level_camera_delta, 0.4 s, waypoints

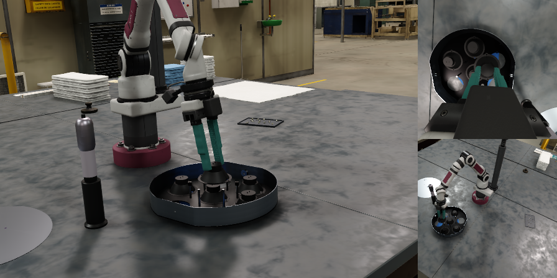R -6 320 964, 15 98 -12, -65 1 -76, 30. Camera 435, -1 27 96, 100 5 0

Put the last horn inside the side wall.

R484553467499507500471
